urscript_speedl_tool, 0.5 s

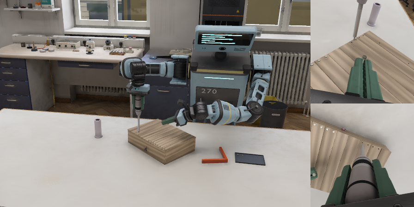R -83 639 1577, 0 100 -1, -97 0 25, 32. L 54 722 1568, -87 43 23, 25 -1 97, 2. Base. Camera 1643, 0 37 93, 100 -1 0

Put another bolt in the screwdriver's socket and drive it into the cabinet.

speedl(in_tool([0.006, 0.000, 0.017, 0.00, 0.02, 0.00]), a=5) # right
rq_move(255) # right
speedl(in_tool([0.000, 0.000, 0.000, 0.00, 0.00, 0.00]), a=5) # left
rq_move(255) # left
set_base([0.000, 0.000, 0.000])
